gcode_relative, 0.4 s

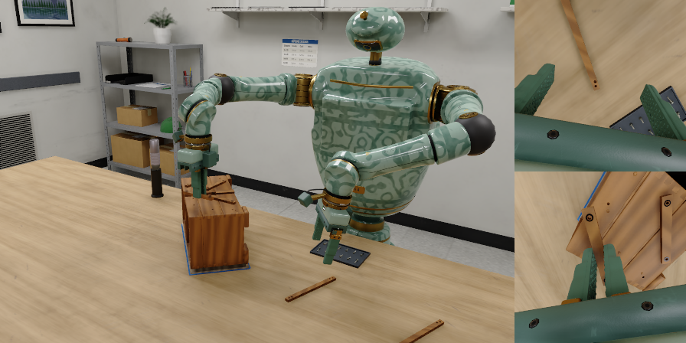R 612 -261 214, 0 0 -100, -100 -2 0, 10. L 516 48 105, 4 -18 -98, -77 -63 8, 98. Base. Camera 1435 420 626, -81 -50 -32, -53 85 2

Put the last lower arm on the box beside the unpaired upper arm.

T1 G91 G1 X0.0 Y0.0 Z0.0 A0.0 B0.0 C0.0 S0.1
T2 G91 G1 X5.6 Y3.9 Z-20.2 A7.4 B2.7 C22.6 S99.5
